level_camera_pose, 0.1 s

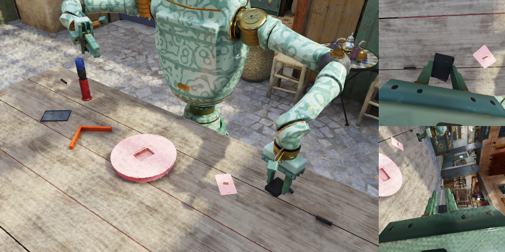R -296 443 1000, 53 20 -82, 11 -98 -17, 17. L 266 708 672, 0 100 -2, -64 1 77, 42. Base. Camera 836, 1 60 80, 100 -1 0
R426611500553520418511402483017 L567677418500600498436501577042 B500500500

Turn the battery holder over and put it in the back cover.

R437615499572510431507400493014 L566665418500600499436501577032
